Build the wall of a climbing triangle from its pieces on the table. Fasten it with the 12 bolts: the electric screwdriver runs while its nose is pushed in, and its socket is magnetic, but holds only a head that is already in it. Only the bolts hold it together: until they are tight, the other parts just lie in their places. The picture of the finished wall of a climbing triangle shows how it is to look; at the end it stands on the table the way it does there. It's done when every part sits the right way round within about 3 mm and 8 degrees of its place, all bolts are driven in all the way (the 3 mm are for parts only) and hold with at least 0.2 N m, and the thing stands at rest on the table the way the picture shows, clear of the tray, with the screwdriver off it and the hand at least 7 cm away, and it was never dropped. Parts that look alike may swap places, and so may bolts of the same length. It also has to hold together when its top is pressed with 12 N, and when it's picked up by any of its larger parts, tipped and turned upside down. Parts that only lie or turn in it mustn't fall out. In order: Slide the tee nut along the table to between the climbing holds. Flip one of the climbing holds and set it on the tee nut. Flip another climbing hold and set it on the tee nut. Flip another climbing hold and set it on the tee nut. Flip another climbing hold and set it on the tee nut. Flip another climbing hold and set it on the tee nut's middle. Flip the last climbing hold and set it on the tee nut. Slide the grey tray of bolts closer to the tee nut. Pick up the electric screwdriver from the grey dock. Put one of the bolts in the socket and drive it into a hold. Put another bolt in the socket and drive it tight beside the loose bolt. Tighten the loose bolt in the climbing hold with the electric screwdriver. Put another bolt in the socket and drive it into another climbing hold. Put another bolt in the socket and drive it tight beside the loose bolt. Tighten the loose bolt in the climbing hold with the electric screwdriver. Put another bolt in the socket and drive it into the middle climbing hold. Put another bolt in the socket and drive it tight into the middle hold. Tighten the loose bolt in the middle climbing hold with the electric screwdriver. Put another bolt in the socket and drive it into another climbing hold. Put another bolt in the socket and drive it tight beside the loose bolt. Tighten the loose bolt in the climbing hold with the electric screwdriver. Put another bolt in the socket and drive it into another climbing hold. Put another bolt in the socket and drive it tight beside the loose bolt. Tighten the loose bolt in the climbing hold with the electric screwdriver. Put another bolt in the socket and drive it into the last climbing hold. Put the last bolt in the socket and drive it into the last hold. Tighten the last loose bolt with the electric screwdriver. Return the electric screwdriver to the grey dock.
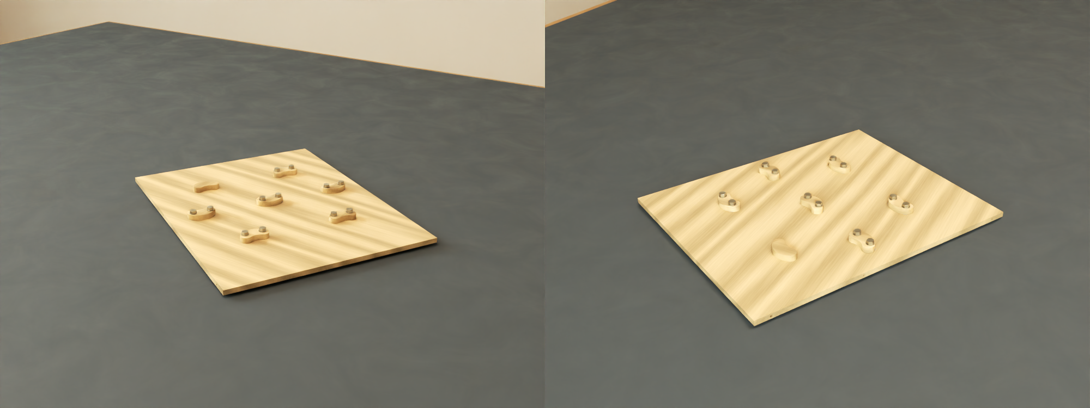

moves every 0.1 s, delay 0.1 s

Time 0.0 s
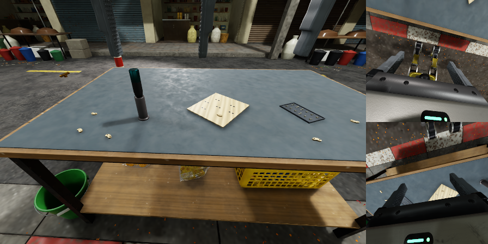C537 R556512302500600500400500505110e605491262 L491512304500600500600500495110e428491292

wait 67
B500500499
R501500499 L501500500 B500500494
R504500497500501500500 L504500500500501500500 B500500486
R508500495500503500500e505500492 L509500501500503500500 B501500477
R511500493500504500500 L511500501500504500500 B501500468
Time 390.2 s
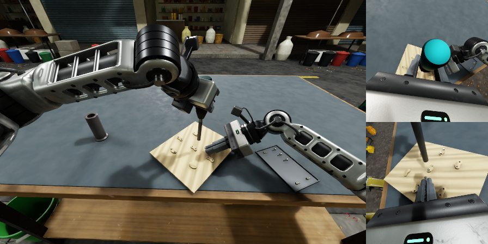C537 R517590330418557503503500600002e604571271 L514549336543571556579500439035e420529306

R509473504501500518500 L517461500
R512471506501500522500 L520464501
R512471506501500523500 L522468502
R512472505501500522500 L522482502
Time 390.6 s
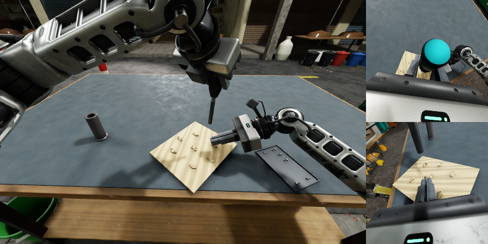C537 R521580332407537503503500600002e605573268 L521533336543571556579500439035e430519307

R511475504501500519500 L519497502
R508481503501500514500 L511505501
R504488503501500509500 L504505500
R502494501500500504500
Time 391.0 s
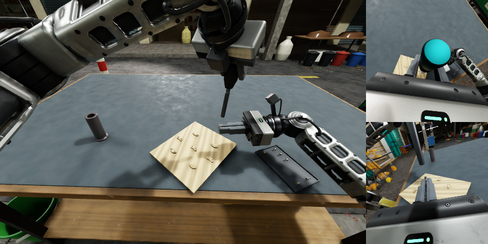C537 R526569334401510504504500600002e603578265 L529529337543571556580500439035e438516307

hold
hold
hold
hold
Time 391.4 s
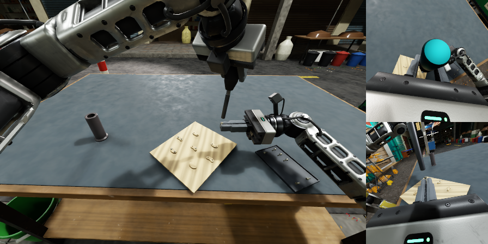C537 R526568334400506504504500600002e603578265 L529530337543571556579500439035e438517307

hold
hold
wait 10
L500500500
L500501500
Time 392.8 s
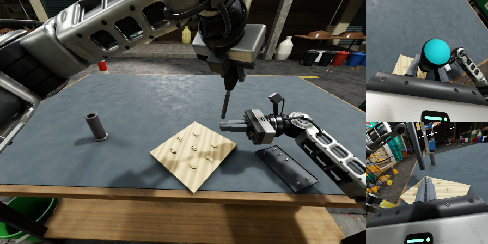C537 R526568334400507504504500600002e603578265 L529530337543571556580500439035e438517307

L500503500
L500506500
L501508500
L501508500
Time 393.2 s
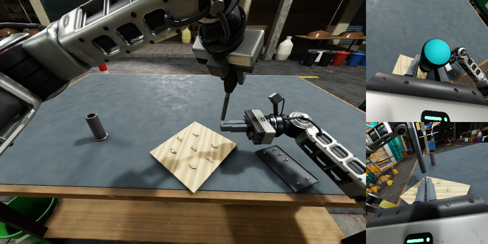C537 R526568334400507504504500600002e603578265 L529532337543571556579500439035e437517307

L500506499
L500505500
L500505500
L501506500
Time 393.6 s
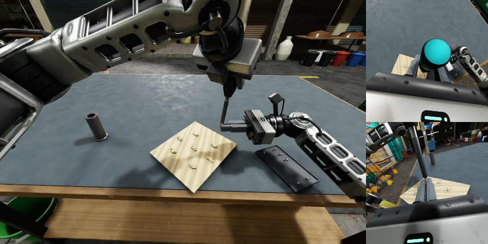C537 R526568334400507504504500600002e603578265 L529535338543571556580500439035e437519308

L501508499
L500507500
L500505500
hold
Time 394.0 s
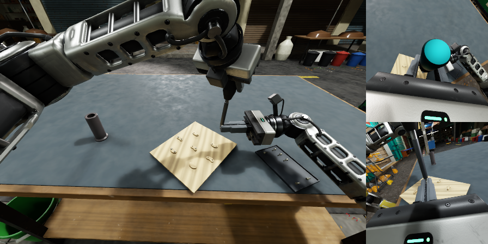C537 R526569334400507504504500600002e603578265 L529537337543570557580500439035e437520308

L500503500
hold
hold
hold
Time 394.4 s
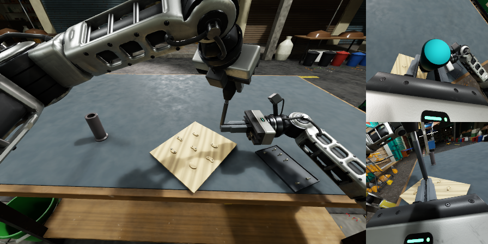C537 R526568334400507504504500600003e603578265 L529537337543570556580500439035e437520308

hold
L501500501
L500497501
L500498500
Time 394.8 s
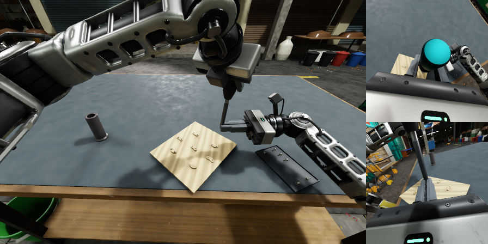C537 R526568335400507504504500600003e603578265 L529536338543570556580500439035e437520308

L500499500
L500500500
hold
hold
hold
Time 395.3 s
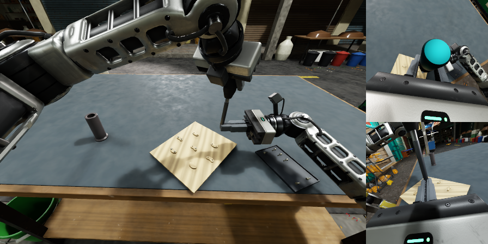C537 R526568334400507504504500600002e603578265 L529536338543571556580500439035e437519308

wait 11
R500500500500500500510
hold
hold
hold
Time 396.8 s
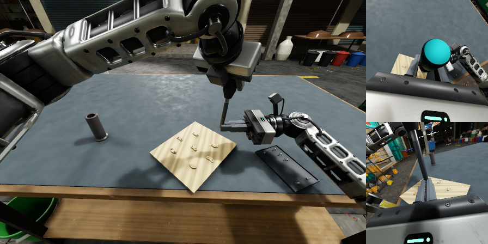C537 R526568334400507504504500600002e603578265 L529536338543571556580500439035e437519308

hold
hold
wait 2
L500497500
L500493500
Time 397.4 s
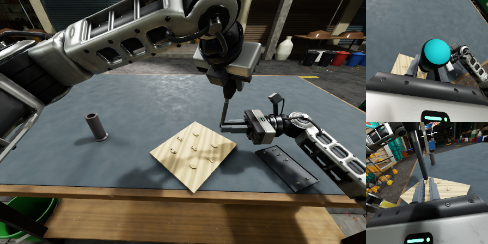C537 R526568334400507504504500600012e603578265 L529536338543571556580500439035e437520308

L499488499
L499484499
R502499499 L497488499
R506498499 L494499499
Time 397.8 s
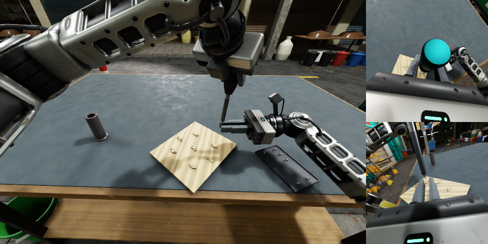C537 R526568334400507504504500600012e603578265 L529532337543571556579500439035e437517307

R514497499497500499500 L486511500
R523497498492501496500 L478520502e478518501
R526499498485502492497 L471526502
R523503497476504488508 L467529502
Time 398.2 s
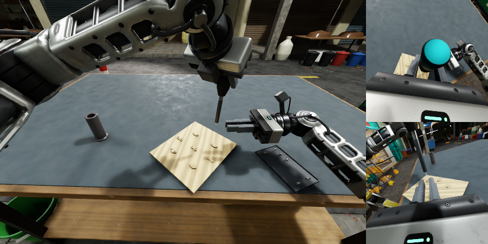C537 R532567334401509504504505600012e606576264 L524536338543571556580500439035e432521307

R519506497470506486500 L468530501
R516507497468508485497 L472531500
R516507498469510484500 L481528500
R516507498470512484504 L491523500
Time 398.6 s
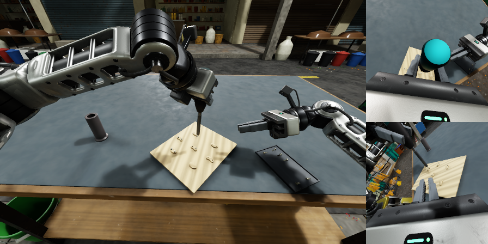C537 R541569333405530504517542589004e613566263 L511549338543570556580500439035e417530305

R516507497470514484500 L498517500
R516507498471516484500 L499511500
R516506498472517484500 L499505500
R517506497474519484500
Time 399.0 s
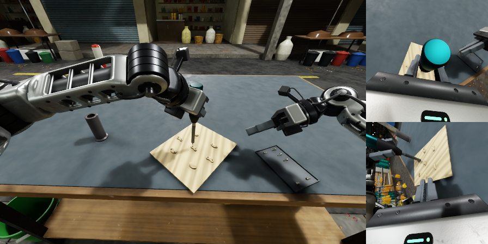C537 R548572332416554504546568558006e617557263 L508557338543571556580500439035e414535304

R517506497475521484500
R517505497476523484500
R517505498478524484500
R518505498480525484500
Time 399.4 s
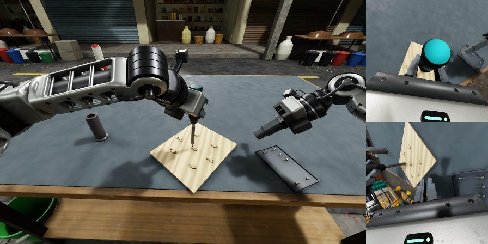C537 R555575331433574503574567513006e619550264 L508557338543571556580500439035e414535304

R518506498481526484500
R518506497482527483500
R517506497485528483500
R518505497487530483500
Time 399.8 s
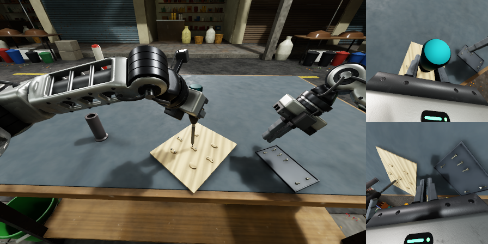C537 R563577330454589502583544466006e619546266 L508557338543571556580500439035e414535304

R518505497489531484500
R518506497490531484500
R518509497492531483500
R518511497494531483500
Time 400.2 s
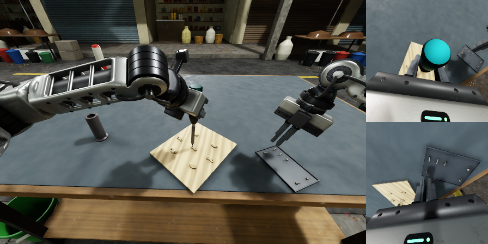C537 R571579329478598501566516426006e618543268 L508557338543571556580500439035e414535304

R515515498497526486500
R510520498499517491500
R504521498499508495500
R501516499499503498500
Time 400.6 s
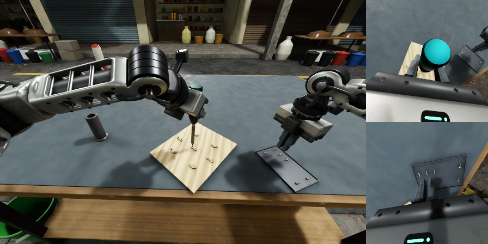C537 R577586328498600500536501407006e617544269 L508557338543571556580500439035e414535304

R500509500
hold
hold
hold
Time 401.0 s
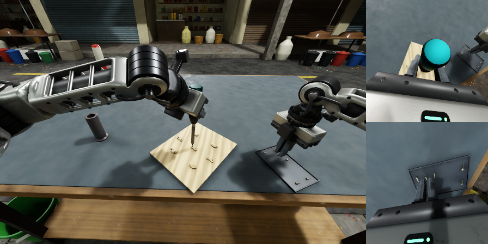C537 R577590328500600500533500406006e617545269 L508557338543571556580500439035e414535304

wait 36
R499501500
R499503501
R499505501
R499505500
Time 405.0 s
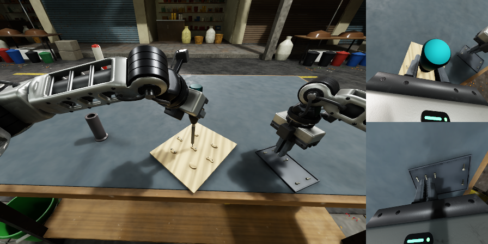C537 R577591328500600500533500406006e617545269 L508557338543571556580500439035e414535304

R499504500
R500504500
R500505501
R500505500
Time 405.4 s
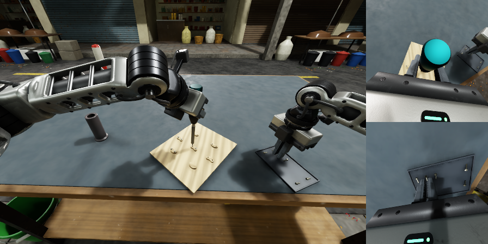C537 R577593328500600500533500406006e617546269 L508557338543571556580500439035e414535304

R500505500
R501505500
R501506500
R500500500
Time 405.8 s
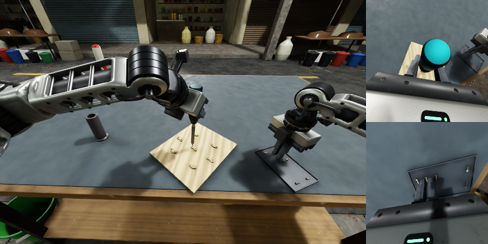C537 R577594328500600500533500406006e617546269 L508557338543570556580500439035e414535304

hold
hold
hold
hold
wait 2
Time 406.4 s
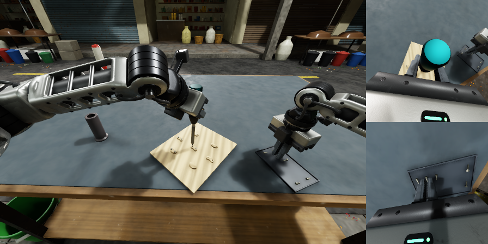C537 R577594328500600500533500406006e617546269 L508557338543571556580500439035e414535304

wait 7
R500500500500500500497
L500501501
L501504502
L501505502
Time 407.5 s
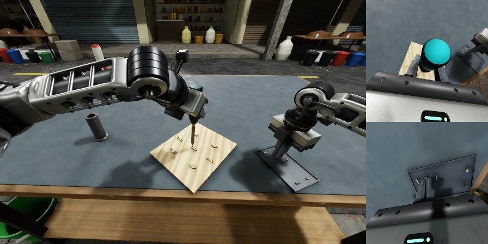C537 R577594328500600500533500406002e617546269 L508558339543571556580500439035e414535304

L501505501
hold
hold
hold
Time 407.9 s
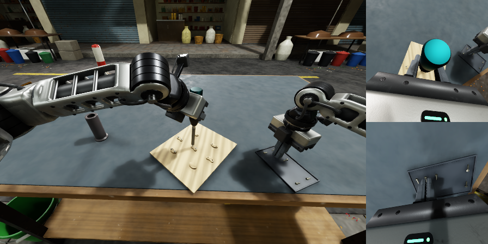C537 R577594328500600500533500406002e617546269 L508560339543571556580500439035e414536304

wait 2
L499499499
L498500499
L498501499
L499503499
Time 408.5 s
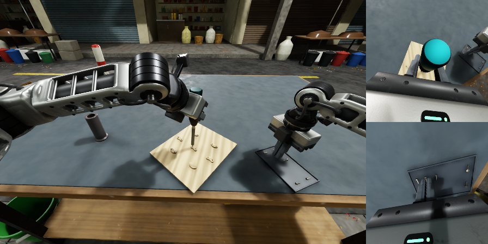C537 R577594328500600500533500406002e617546269 L508560339543571556580500439035e414536303

L500504499
hold
hold
hold
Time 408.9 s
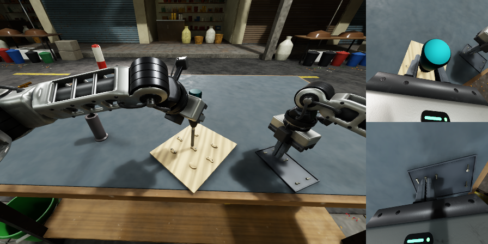C537 R577594328500600500533500406002e617546269 L508561339543570556580500439035e414537303

hold
hold
hold
hold
hold
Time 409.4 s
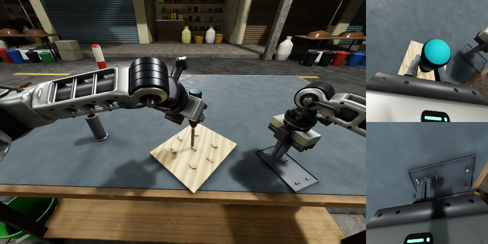C537 R577594328500600500533500406002e617546269 L508561339543570556580500439035e414537303

hold
hold
hold
hold
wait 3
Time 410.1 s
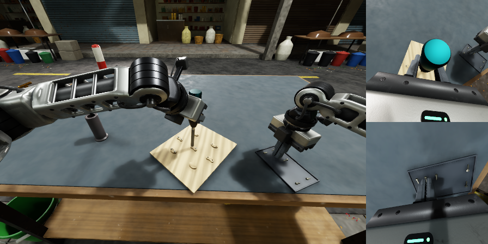C537 R577594328500600500533500406002e617546269 L508561339543570557580500439035e414537303

hold
hold
hold
hold
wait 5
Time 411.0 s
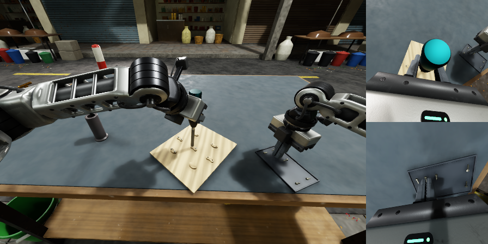C537 R577594328500600500533500406002e617546269 L508561339543570557580500439035e414537303

hold
hold
hold
hold
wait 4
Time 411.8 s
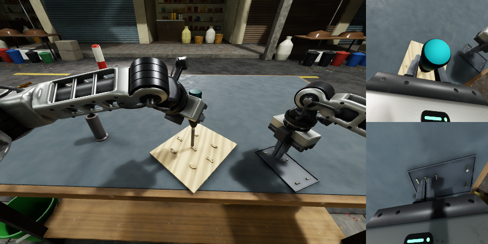C537 R577594328500600500533500406002e617546269 L508561339543570557580500439035e414537303

R501499500 L500501500
R501495500 L500503500
R498490500501497501500 L499505499
R493485500501490503500 L499505500
